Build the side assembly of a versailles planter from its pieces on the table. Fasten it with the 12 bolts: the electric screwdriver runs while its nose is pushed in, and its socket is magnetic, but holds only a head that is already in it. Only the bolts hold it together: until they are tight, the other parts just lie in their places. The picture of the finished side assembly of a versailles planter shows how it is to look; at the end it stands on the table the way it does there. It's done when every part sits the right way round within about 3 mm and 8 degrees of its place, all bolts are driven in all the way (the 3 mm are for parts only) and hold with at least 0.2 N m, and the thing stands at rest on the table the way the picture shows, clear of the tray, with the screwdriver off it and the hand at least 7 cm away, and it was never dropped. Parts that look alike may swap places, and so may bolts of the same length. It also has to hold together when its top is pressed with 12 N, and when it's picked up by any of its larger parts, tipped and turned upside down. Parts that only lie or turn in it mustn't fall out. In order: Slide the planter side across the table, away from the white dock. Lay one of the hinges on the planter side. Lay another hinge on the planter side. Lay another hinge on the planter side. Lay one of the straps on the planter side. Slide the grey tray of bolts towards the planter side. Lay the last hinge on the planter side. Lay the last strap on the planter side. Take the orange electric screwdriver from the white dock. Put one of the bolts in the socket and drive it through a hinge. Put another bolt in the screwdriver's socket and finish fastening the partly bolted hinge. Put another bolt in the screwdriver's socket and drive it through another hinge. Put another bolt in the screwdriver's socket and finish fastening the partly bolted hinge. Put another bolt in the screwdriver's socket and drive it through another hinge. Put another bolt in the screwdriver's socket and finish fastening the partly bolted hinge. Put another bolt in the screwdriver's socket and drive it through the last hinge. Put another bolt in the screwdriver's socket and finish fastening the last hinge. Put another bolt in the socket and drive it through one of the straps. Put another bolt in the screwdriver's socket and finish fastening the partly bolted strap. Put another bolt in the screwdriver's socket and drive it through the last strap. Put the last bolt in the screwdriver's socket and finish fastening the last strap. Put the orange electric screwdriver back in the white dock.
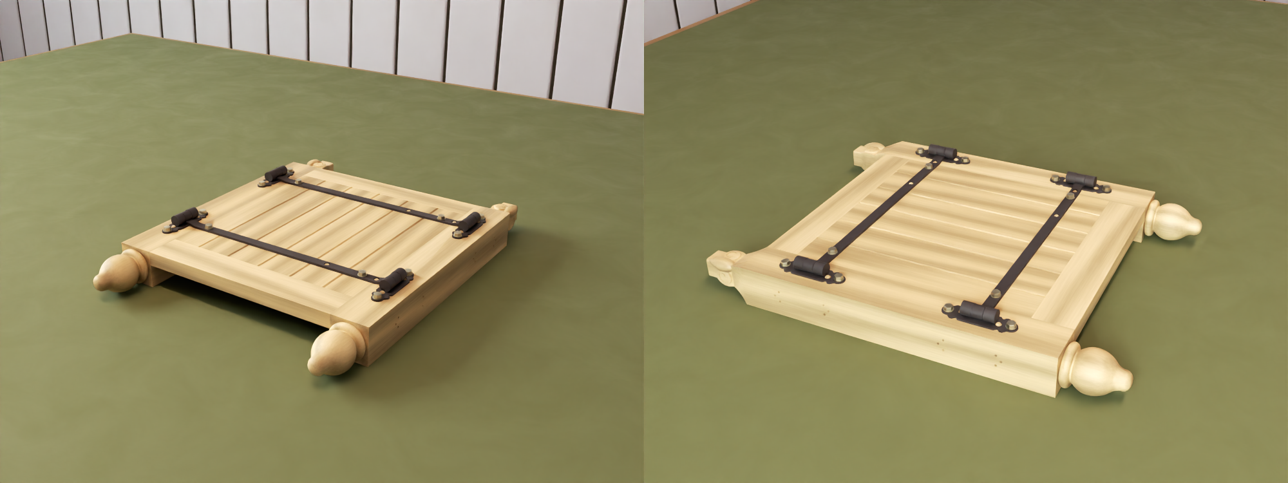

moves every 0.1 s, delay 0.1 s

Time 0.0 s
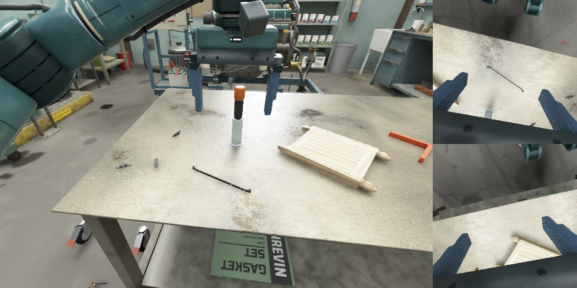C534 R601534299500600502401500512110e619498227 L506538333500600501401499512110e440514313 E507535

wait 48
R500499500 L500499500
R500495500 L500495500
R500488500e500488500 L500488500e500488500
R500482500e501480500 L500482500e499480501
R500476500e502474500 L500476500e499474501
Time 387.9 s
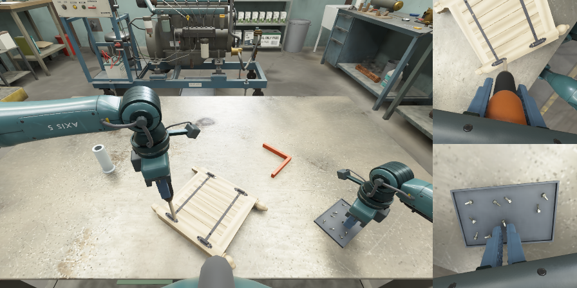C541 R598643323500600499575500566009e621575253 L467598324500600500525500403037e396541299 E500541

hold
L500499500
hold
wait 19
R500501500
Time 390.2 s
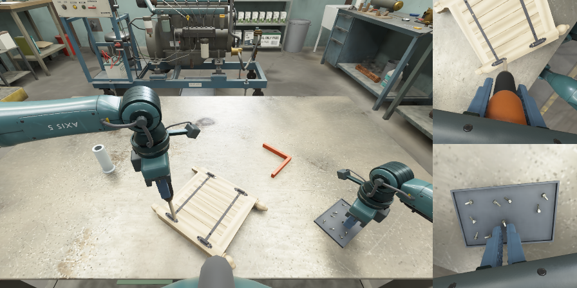C541 R598643323500600499575500566009e621576253 L467598324500600500525500403037e396541299 E500541

R500503500500499500500 L501502500
R501505500500498500500 L503505500
R501506500 L503506500
R501505500500499500503 L502505500
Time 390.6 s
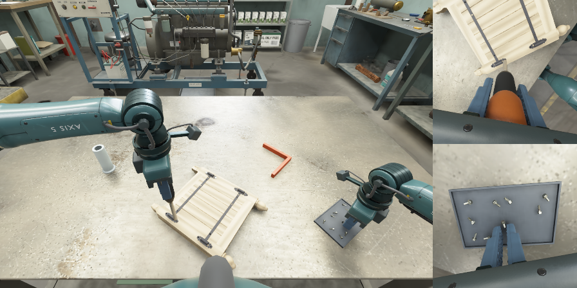C541 R599644323500600499574500567009e621576253 L468599324500600500525500403037e397541299 E500541

R500503500500500500503
L501500500
R499501501501500500496 L501499501
R499501502 L500499501
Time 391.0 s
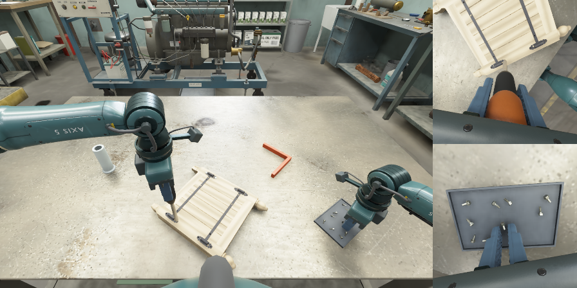C541 R599646324500600499574500567008e621576253 L468601324500600500525500403037e397542300 E500541

R498501501500500500500 L499499500
R499501501500500500495 L498499499
L499499499
R500501500 L501499499
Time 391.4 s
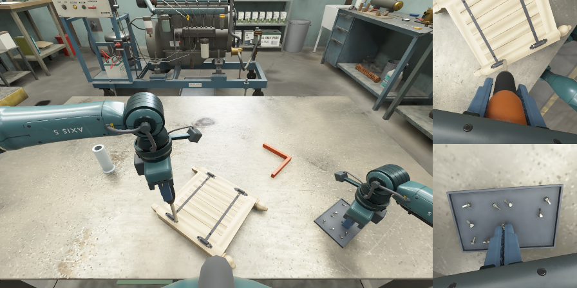C541 R598646324501600500574500567002e621577253 L468601324500600500525500403037e397542299 E500541

hold
L501500501
L500500501
L500500500
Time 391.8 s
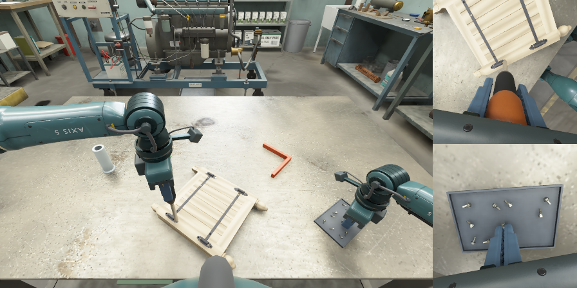C541 R598646324501600500574500567002e621577253 L468601324500600500525500403037e397542300 E500541

L500500500
hold
hold
hold
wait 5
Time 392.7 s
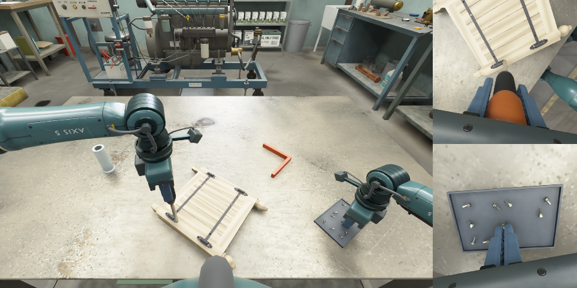C541 R598646324501600500574500567002e621577253 L468601324500600500525500403037e397542300 E500541

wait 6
R500497500 L500500500
R500490500 L500503500
R499480500e503496499 L500505500
R495471500500499501500 L500506499e501500500
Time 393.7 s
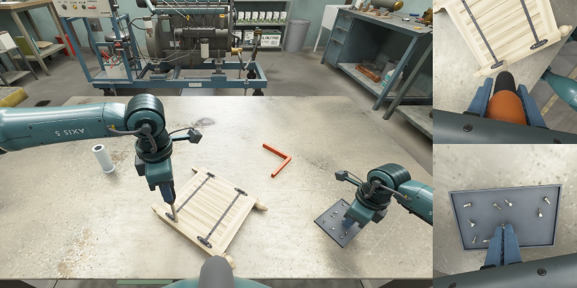C541 R598644324501600500574500567002e621576253 L468602324500600500525500403037e397543299 E500541

R486471500500497504500e503493501 L500507500
R473475503501494507500 L500506500e500501500
R461485503502491510500
R453490505503489512500
